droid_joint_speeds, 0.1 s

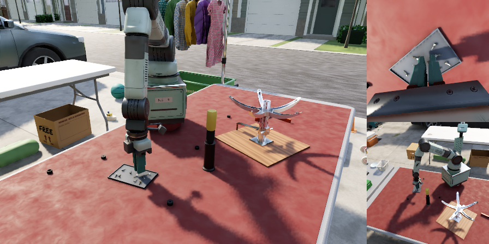R joints 107 54 -1 111 2 14 44, -131 -445 34, 0 0 -100, 45 -89 0, 10. Camera -134 -1239 548, 18 90 -40, 98 -19 1

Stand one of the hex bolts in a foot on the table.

[0.00, 0.05, 0.00, -0.02, 0.01, -0.02, 0.01, 0.89]
